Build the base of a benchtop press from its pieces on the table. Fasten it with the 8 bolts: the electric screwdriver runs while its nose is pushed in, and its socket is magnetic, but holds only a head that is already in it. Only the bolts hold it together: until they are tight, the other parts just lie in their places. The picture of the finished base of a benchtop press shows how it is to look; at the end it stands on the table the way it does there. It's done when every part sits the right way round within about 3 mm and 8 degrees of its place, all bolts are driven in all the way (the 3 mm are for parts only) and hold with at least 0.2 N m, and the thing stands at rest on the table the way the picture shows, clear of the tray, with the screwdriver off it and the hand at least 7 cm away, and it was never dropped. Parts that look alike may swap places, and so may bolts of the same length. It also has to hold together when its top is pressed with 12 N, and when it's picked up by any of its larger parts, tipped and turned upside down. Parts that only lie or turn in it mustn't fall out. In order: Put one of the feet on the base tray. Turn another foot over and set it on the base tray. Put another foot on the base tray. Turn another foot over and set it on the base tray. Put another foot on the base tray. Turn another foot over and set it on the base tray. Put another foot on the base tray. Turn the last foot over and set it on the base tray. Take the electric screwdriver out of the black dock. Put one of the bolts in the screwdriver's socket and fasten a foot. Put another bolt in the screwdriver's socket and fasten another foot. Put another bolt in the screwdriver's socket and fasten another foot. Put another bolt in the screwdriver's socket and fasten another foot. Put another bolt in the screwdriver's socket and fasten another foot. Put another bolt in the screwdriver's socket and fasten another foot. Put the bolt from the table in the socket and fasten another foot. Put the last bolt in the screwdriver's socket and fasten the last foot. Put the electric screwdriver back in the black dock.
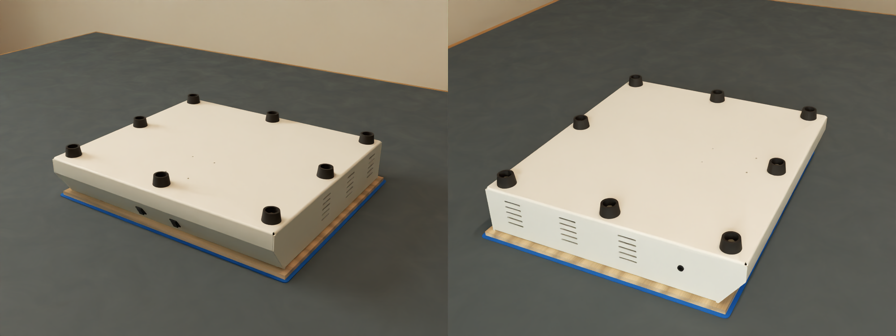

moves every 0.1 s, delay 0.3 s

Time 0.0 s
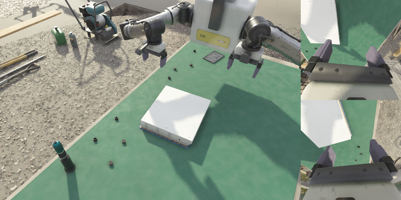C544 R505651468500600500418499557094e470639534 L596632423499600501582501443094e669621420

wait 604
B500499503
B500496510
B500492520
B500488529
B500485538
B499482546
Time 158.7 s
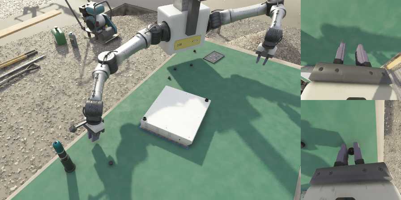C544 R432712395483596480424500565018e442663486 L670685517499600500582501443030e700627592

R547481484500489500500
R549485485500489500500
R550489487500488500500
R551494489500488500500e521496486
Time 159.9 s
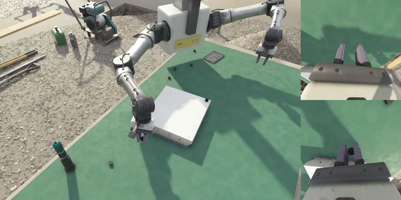C544 R494697382494597475402499519018e467659470 L671685517499600501582501443030e700627592

R552500505500487500500
R552499506500488499500
R550500507500488499500
R545501507500489500500
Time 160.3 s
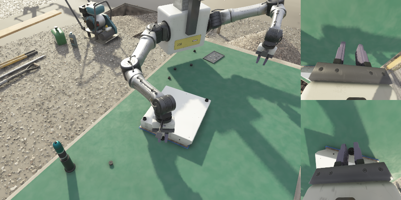C544 R517697383499597474400499501018e477659466 L671685517499600500582501443030e700628592

R538500506500491500500
R527500505500494500500
R518500504500496500500
R509500502e505496499
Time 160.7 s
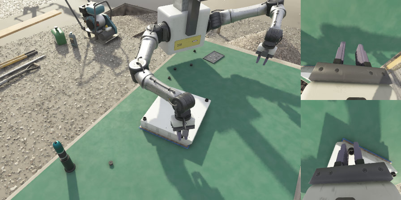C544 R539697386504597474402500483018e488660463 L671685517499600500582501443030e700628592

R503500500500499500500
hold
hold
hold
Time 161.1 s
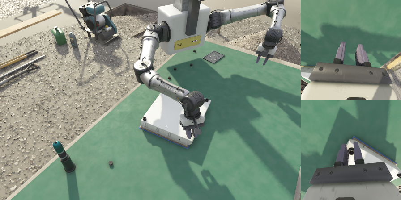C544 R548697388506597475403499476018e493660462 L671685517499600501582501443030e700628592

hold
hold
hold
hold
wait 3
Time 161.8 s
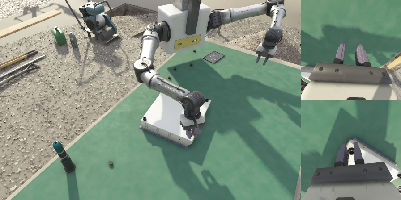C544 R548697388506597475403500476018e493659462 L671685517499600500582501443030e700627592

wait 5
R500501501
R499507503
R499513504
R499514503
R499511502
R500508500
R500505499 L500500500
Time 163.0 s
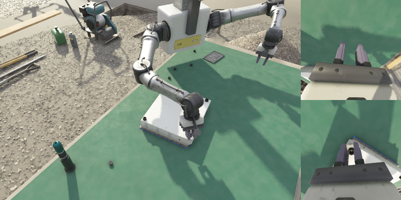C544 R548701389506597475403499476018e492661462 L671685517499600500582501443030e700627592

R500502500
hold
hold
hold
hold
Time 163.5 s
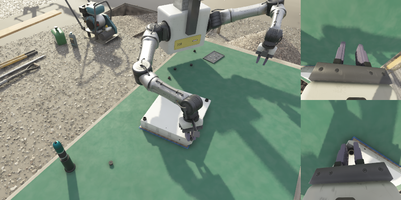C544 R548703389506597474403499476018e491663463 L671685517499600500582501443030e700627592

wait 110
R500502500500500500514
R500502500500500500512
hold
hold
hold
hold
R500498500
R500492500
